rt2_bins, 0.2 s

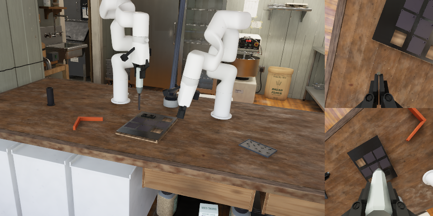R 397 -79 292, 0 0 -100, -55 -84 0, 34. L 491 162 148, 3 -17 -99, -96 -28 2, 2. Camera 1652 373 604, -91 -24 -35, -27 96 5

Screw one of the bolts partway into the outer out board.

0 128 128 128 128 128 128 255 118 92 121 98 120 88 255
